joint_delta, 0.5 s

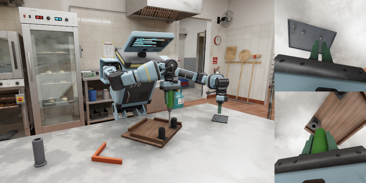R joints 112 15 -70 82 79 -106 71, 555 -55 175, 2 0 -100, -11 -99 0, 34. L joints 91 54 -61 87 73 -94 62, 552 391 46, 0 0 -100, -56 83 0, 10. Torso joints 363. Base. Camera 1323 -665 421, -87 45 -19, 46 89 -1

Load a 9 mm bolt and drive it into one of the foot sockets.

R491501503501493503498490 L500499500499500500499499 B500500500
